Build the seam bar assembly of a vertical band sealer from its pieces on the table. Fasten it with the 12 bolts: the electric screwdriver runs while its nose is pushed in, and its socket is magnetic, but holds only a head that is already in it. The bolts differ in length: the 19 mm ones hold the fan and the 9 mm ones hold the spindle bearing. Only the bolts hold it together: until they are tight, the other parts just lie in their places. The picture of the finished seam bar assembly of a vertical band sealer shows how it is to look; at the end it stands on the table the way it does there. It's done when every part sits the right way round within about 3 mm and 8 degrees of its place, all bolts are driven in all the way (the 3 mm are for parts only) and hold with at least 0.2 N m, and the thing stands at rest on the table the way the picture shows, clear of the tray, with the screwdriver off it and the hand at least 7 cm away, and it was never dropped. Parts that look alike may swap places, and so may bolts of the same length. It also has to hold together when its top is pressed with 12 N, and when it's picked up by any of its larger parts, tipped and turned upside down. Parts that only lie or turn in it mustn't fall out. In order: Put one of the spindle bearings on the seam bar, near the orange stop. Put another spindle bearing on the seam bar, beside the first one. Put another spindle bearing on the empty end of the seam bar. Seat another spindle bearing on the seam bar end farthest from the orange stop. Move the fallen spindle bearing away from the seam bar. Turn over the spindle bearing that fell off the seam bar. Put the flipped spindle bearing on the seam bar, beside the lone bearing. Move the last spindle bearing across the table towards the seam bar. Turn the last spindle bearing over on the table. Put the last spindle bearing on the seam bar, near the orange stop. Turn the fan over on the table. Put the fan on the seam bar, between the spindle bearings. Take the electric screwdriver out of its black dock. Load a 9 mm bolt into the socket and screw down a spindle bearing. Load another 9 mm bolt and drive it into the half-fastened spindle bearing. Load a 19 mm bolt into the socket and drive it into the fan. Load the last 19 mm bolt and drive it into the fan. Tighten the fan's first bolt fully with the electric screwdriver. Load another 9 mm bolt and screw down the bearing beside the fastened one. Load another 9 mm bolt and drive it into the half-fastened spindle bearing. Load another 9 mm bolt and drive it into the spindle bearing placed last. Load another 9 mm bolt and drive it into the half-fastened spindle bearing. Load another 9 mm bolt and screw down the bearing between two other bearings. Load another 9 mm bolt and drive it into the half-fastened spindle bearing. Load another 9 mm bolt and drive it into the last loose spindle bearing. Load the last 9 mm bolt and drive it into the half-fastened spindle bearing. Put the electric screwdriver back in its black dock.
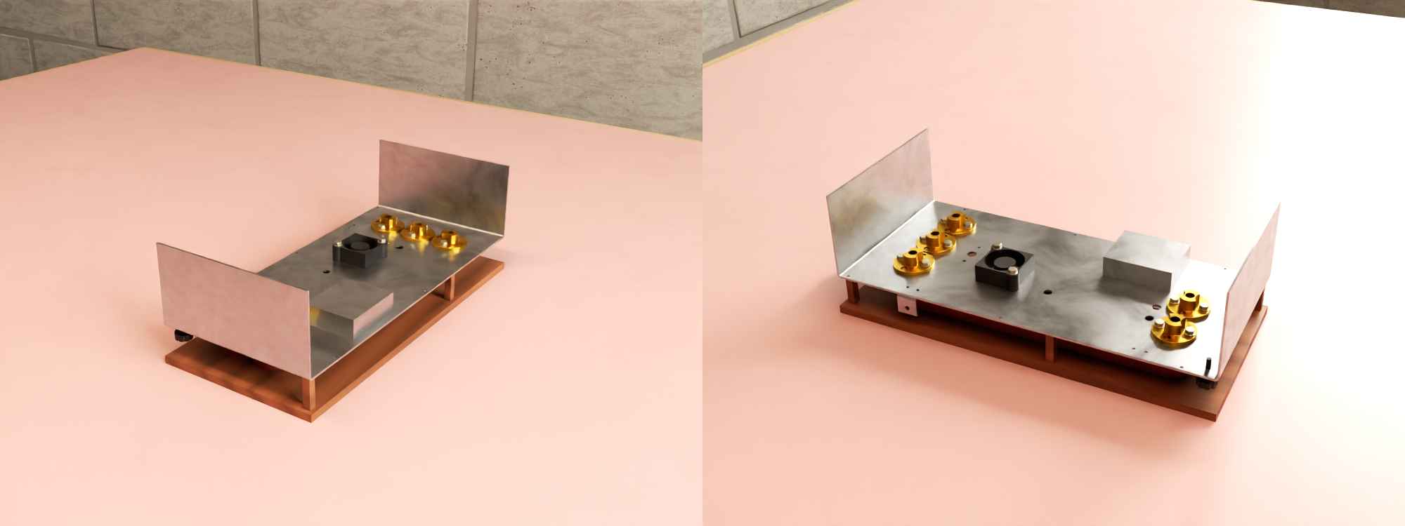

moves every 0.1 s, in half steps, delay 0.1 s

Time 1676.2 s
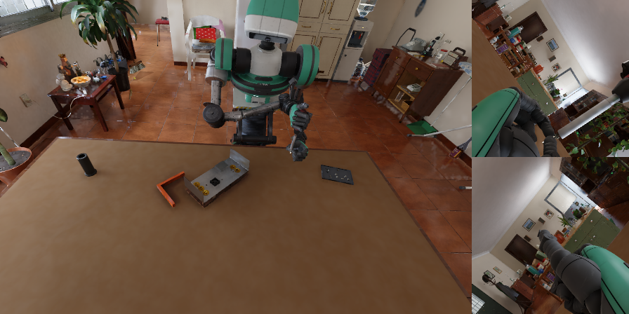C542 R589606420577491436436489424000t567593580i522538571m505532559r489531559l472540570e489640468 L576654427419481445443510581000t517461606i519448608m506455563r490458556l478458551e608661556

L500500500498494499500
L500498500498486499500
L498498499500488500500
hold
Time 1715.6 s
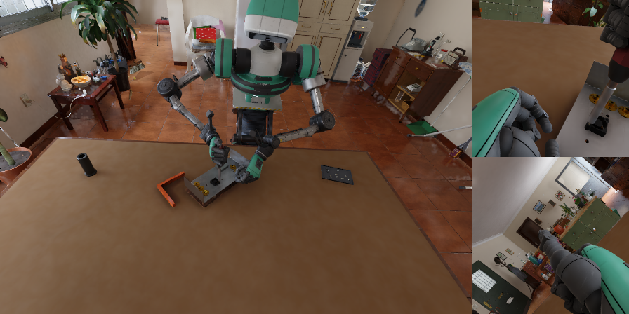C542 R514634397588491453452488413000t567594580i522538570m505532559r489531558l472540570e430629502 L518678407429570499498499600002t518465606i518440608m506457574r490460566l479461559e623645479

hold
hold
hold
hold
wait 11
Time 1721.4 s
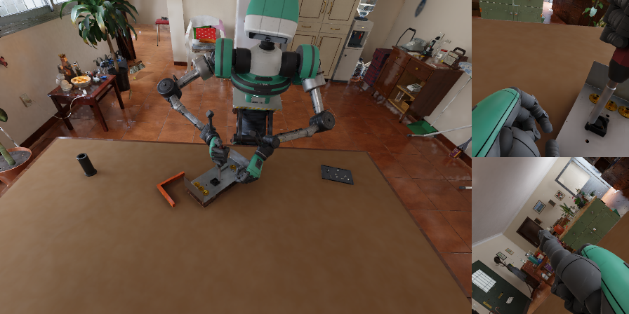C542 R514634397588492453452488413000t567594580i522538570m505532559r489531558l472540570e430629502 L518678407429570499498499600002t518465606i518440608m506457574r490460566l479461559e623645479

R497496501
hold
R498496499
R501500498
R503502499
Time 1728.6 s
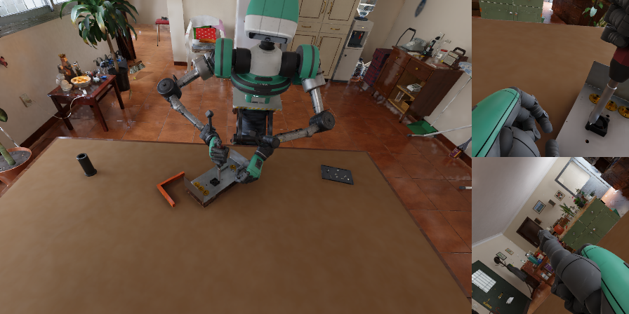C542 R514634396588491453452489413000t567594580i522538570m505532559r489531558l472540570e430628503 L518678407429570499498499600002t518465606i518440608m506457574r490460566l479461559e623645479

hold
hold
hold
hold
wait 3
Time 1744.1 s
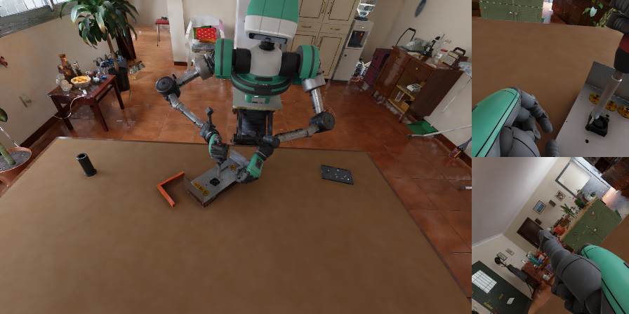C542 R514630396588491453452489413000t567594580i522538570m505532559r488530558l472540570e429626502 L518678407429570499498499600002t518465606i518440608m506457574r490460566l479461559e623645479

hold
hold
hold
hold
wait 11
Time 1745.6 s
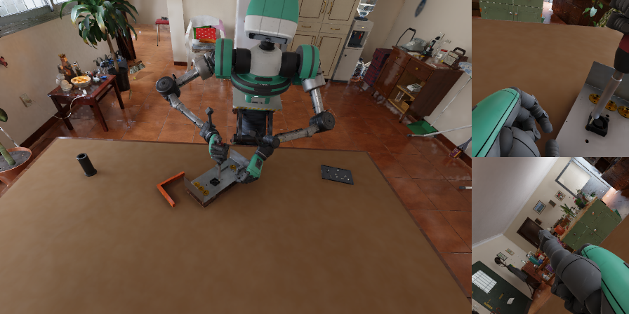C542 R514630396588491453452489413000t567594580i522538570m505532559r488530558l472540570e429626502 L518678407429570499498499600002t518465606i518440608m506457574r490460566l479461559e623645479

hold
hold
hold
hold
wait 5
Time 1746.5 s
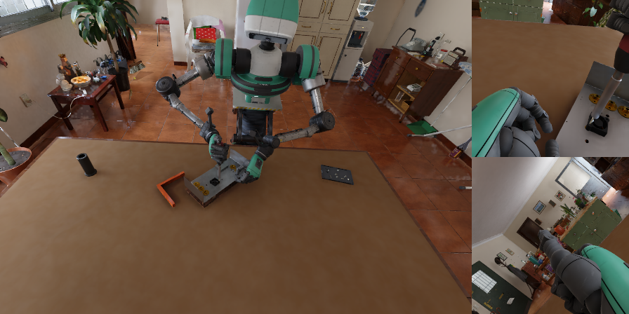C542 R514630396588491453452489413000t567594580i522538570m505532559r488530558l472540570e429626502 L518678407429570499498499600002t518465606i518440608m506457574r490460566l479461559e623645479

hold
hold
hold
hold
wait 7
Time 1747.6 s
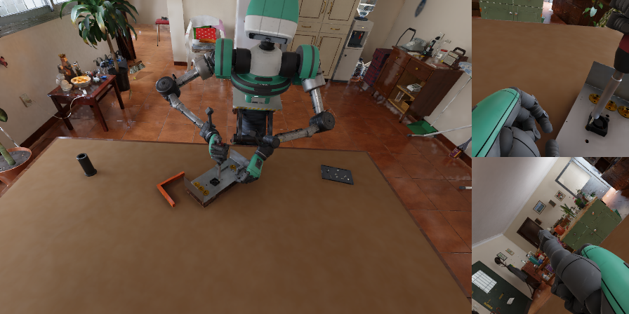C542 R514630396588491453452489413000t567594580i522538570m505532559r488530558l472540570e429626502 L518678407429570499498499600002t518465606i518440608m506457574r490460566l479461559e623645479

hold
hold
hold
hold
hold
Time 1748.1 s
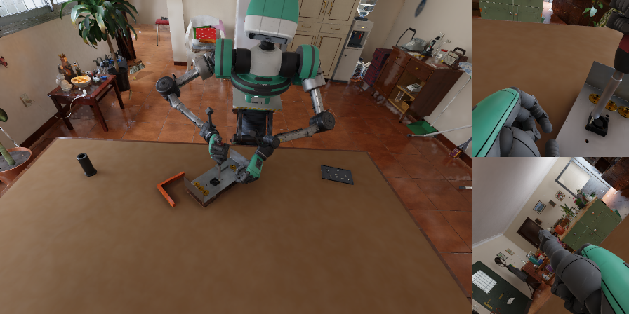C542 R514630396588491453452489413000t567594580i522538570m505532559r488530558l472540570e429626502 L518678407429570499498499600002t518465606i518440608m506457574r490460566l479461559e623645479

hold
hold
hold
hold
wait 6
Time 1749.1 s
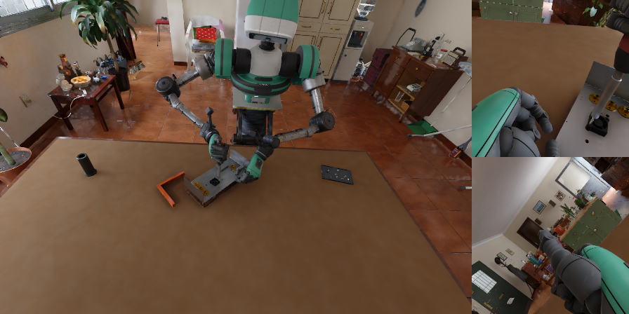C542 R514630396588491453452489413000t567594580i522538570m505532559r488530558l472540570e429626502 L518678407429570499498499600002t518465606i518440608m506457574r490460566l479461559e623645479

hold
hold
hold
hold
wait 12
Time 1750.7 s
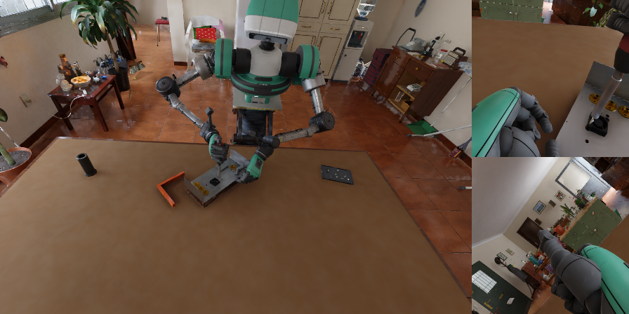C542 R514630396588491453452489413000t567594580i522538570m505532559r488530558l472540570e429626502 L518678407429570499498499600002t518465606i518440608m506457574r490460566l479461559e623645479

hold
hold
hold
hold
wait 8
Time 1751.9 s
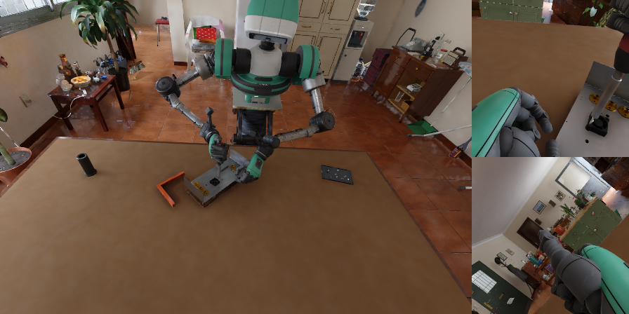C542 R514630396588491453452489413000t567594580i522538570m505532559r488530558l472540570e429626502 L518678407429570499498499600002t518465606i518440608m506457574r490460566l479461559e623645479

hold
hold
hold
hold
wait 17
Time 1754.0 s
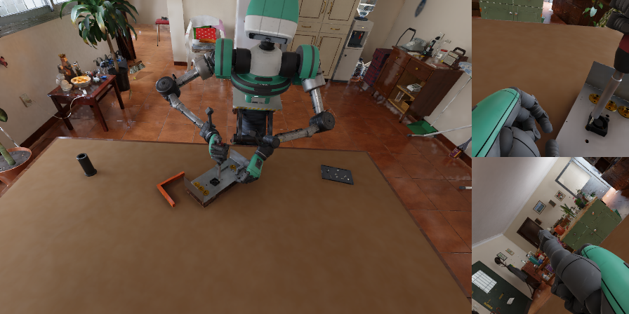C542 R514630396588491453452489413000t567594580i522538570m505532559r488530558l472540570e429626502 L518678407429570499498499600002t518465606i518440608m506457574r490460566l479461559e623645479

hold
hold
hold
hold
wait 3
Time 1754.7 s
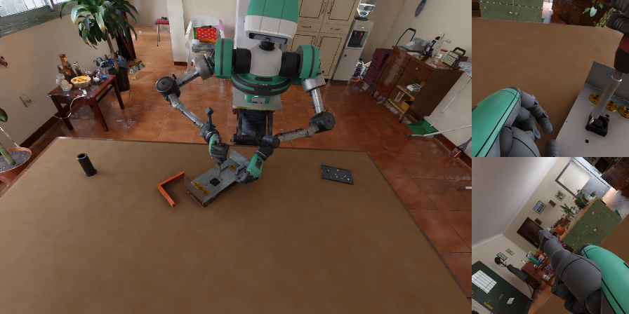C542 R514630396588491453452489413000t567594580i522538570m505532559r488530558l472540570e429626502 L518678407429570499498499600002t518465606i518440608m506457574r490460566l479461559e623645479

hold
hold
hold
hold
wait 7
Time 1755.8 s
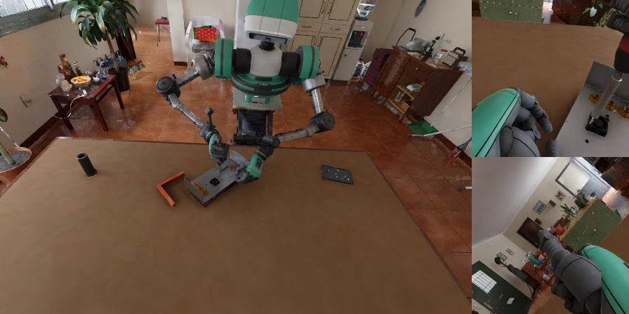C542 R514630396588491453452489413000t567594580i522538570m505532559r488530558l472540570e429626502 L518678407429570499498499600002t518465606i518440608m506457574r490460566l479461559e623645479

hold
hold
hold
hold
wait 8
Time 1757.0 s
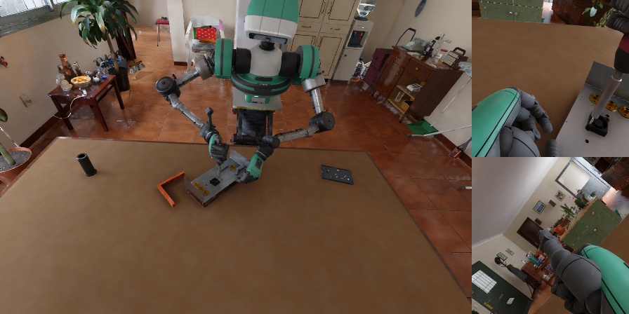C542 R514630396588491453452489413000t567594580i522538570m505532559r488530558l472540570e429626502 L518678407429570499498499600002t518465606i518440608m506457574r490460566l479461559e623645479

hold
hold
hold
hold
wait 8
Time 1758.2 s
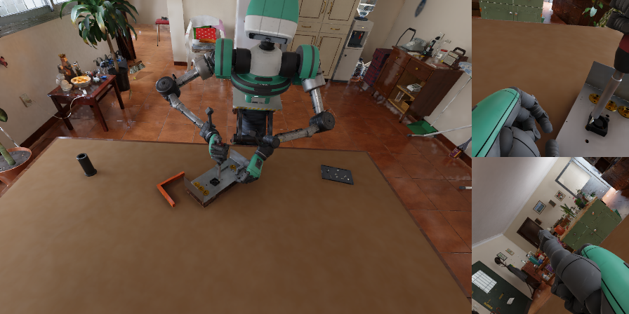C542 R514630396588491453452489413000t567594580i522538570m505532559r488530558l472540570e429626502 L518678407429570499498499600002t518465606i518440608m506457574r490460566l479461559e623645479

hold
hold
hold
hold
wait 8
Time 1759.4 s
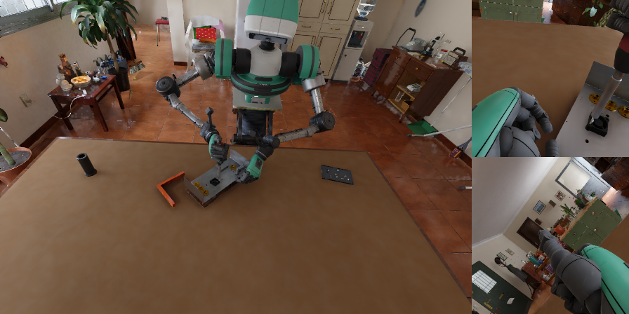C542 R514630396588491453452489413000t567594580i522538570m505532559r488530558l472540570e429626502 L518678407429570499498499600002t518465606i518440608m506457574r490460566l479461559e623645479

hold
hold
hold
hold
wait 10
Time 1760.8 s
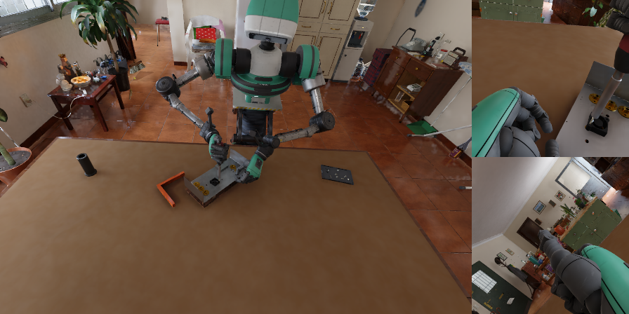C542 R514630396588491453452489413000t567594580i522538570m505532559r488530558l472540570e429626502 L518678407429570499498499600002t518465606i518440608m506457574r490460566l479461559e623645479

hold
hold
hold
hold
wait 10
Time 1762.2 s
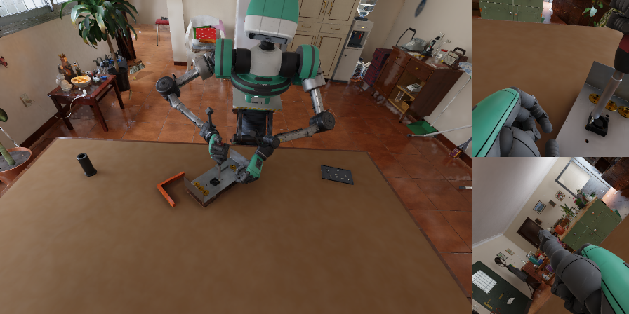C542 R514630396588491453452489413000t567594580i522538570m505532559r488530558l472540570e429626502 L518678407429570499498499600002t518465606i518440608m506457574r490460566l479461559e623645479

hold
hold
hold
hold
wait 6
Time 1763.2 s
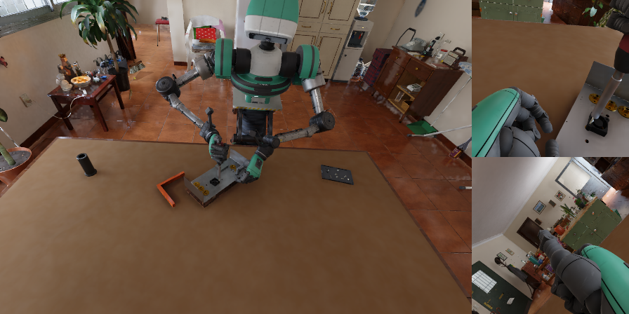C542 R514630396588491453452489413000t567594580i522538570m505532559r488530558l472540570e429626502 L518678407429570499498499600002t518465606i518440608m506457574r490460566l479461559e623645479

hold
hold
hold
hold
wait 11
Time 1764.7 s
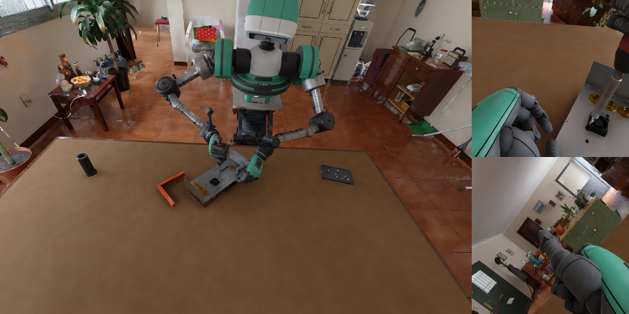C542 R514630396588491453452489413000t567594580i522538570m505532559r488530558l472540570e429626502 L518678407429570499498499600002t518465606i518440608m506457574r490460566l479461559e623645479

hold
hold
hold
hold
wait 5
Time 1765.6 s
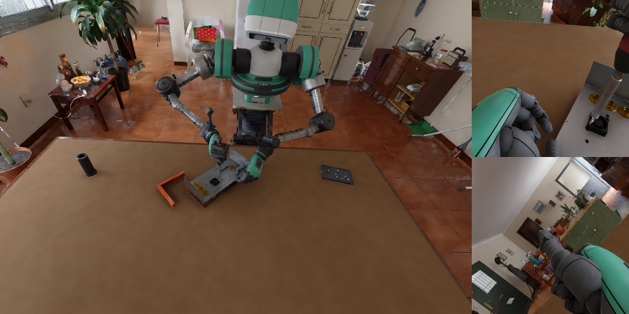C542 R514630396588491453452489413000t567594580i522538570m505532559r488530558l472540570e429626502 L518678407429570499498499600002t518465606i518440608m506457574r490460566l479461559e623645479

hold
hold
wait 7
R500500500
R500502500
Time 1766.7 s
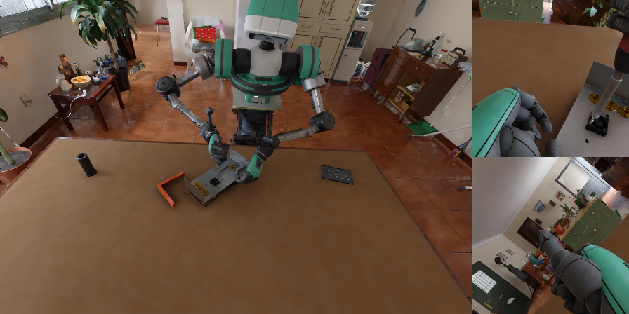C542 R514630396588491453452489413000t567594580i522538570m505532559r488530558l472540570e429626502 L518678407429570499498499600002t518465606i518440608m506457574r490460566l479461559e623645479

hold
R500502500
R502502501
R501504503
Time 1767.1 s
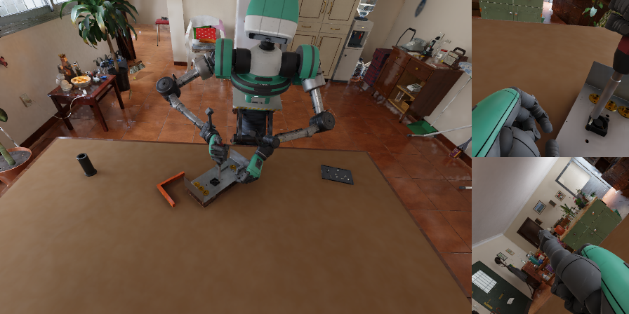C542 R514631396588491453452488413000t567594580i522538570m505532559r488530558l472540570e429627502 L518678407429570499498499600002t518465606i518440608m506457574r490460566l479461559e623645479

hold
Rr500502496
hold
hold
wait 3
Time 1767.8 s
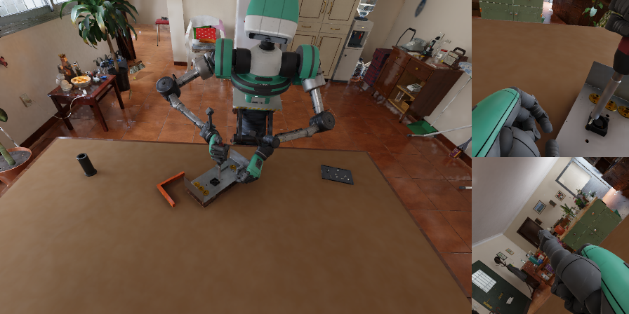C542 R514631397588492453452488413000t567594580i522538570m505532559r489530557l472540570e429627502 L518678407429570499498499600002t518465606i518440608m506457574r490460566l479461559e623645479

hold
hold
hold
hold
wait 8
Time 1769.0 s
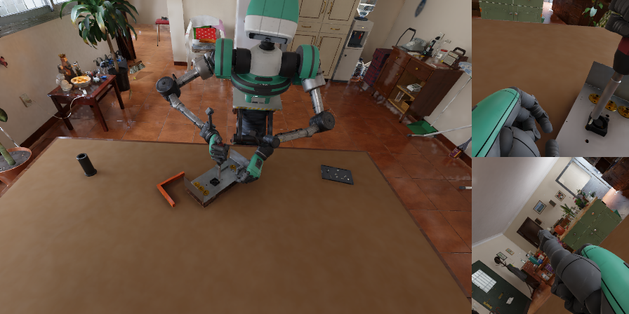C542 R514631397588492453452488413000t567594580i522538570m505532559r489530557l472540570e429627502 L518678407429570499498499600002t518465606i518440608m506457574r490460566l479461559e623645479

hold
hold
hold
hold
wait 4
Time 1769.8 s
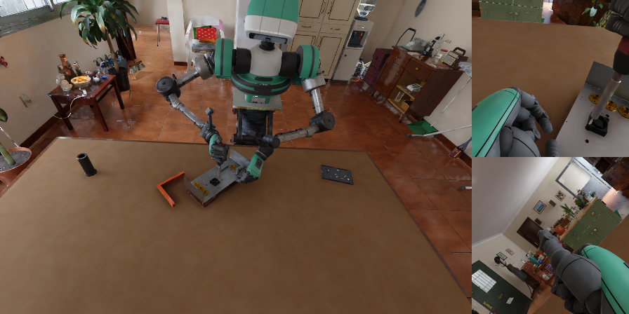C542 R514631397588492453452488413000t567594580i522538570m505532559r489530557l472540570e429627502 L518678407429570499498499600002t518465606i518440608m506457574r490460566l479461559e623645479

hold
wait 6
R500502500
R499500502
R498500503
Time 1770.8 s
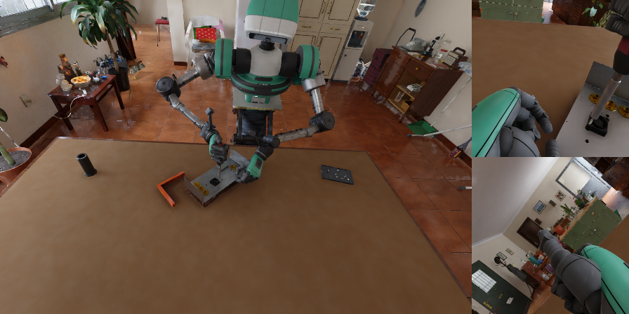C542 R514631397588492453452488413000t567594580i522538570m505532559r489530557l472540570e429627502 L518678407429570499498499600002t518465606i518440608m506457574r490460566l479461559e623645479

R496500502
hold
R499498502
hold
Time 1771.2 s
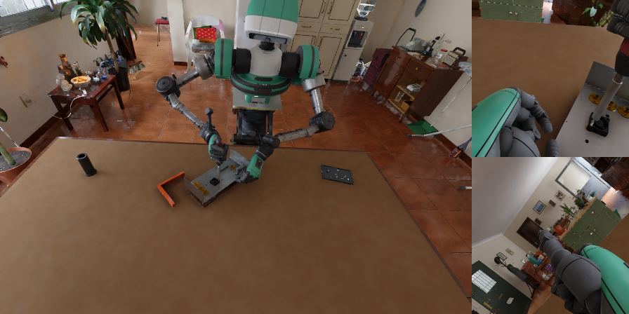C542 R513631397588491453452488413000t567594580i522538570m505532559r489530557l472540570e429627502 L518678407429570499498499600002t518465606i518440608m506457574r490460566l479461559e623645479

R503500499
hold
hold
hold
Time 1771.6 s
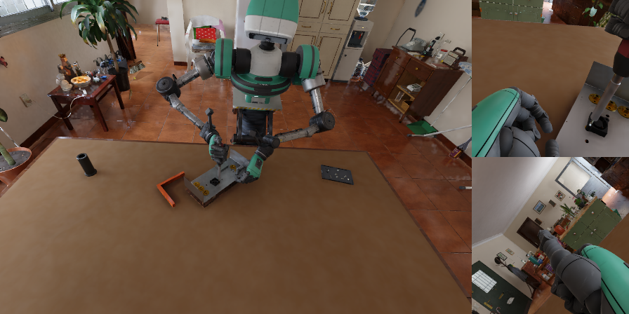C542 R514632397588491453452489413000t567594580i522538570m505532559r489530557l472540570e429627502 L518678407429570499498499600002t518465606i518440608m506457574r490460566l479461559e623645479

hold
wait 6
R500500500
R501504498
R499508497
